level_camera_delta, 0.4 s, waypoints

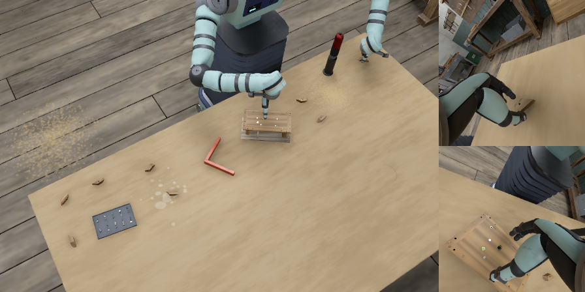R 184 1367 993, -2 92 -38, 8 38 92, 71, tips 13 -2 104, 20 81 105, 5 81 105. L 676 1469 1379, 0 100 0, -21 0 -98, 18, tips 12 -18 105, 13 -61 106, 5 -37 62. Base. Camera 1492, 0 86 52, 100 0 0

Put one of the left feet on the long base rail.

R500501499500500500501t500499500i500501501m500501499 L500502498500500500499t500500500i500501500m500500499 B500500500
